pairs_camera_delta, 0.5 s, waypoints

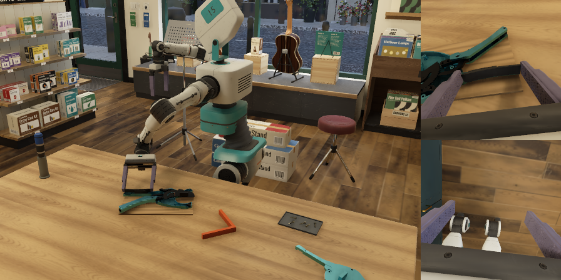R -294 -284 2367, -1 93 37, 45 -33 83, 128. L -307 203 1719, 2 77 -64, -100 1 -1, 106. Base. Camera 868, 1 -93 -37

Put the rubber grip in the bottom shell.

R: position x=+0 y=+0 z=+0 | L: position x=+0 y=+2 z=+0 rotation rx=+0.5 ry=-0.5 rz=-0.1 grip=+15
